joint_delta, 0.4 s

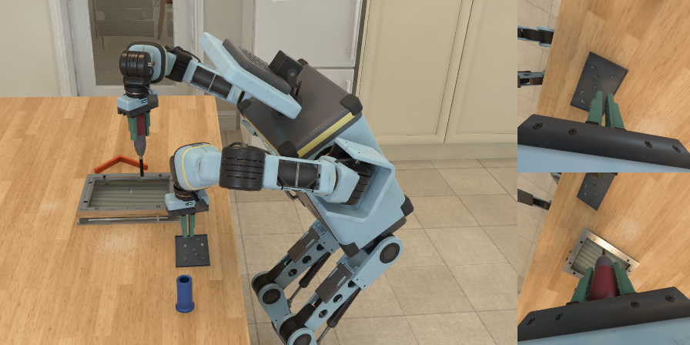R joints 146 35 -87 92 -70 106 -60, 512 -177 301, 0 0 -100, 86 50 0, 35. L joints 145 14 -117 109 -73 64 173, 435 31 80, -1 1 -100, 100 -5 -1, 7. Torso joints 326. Base. Camera 808 1388 1043, -35 -81 -48, -93 38 4

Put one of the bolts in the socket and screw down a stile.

R502500501499501501500490 L592365350507601308495501
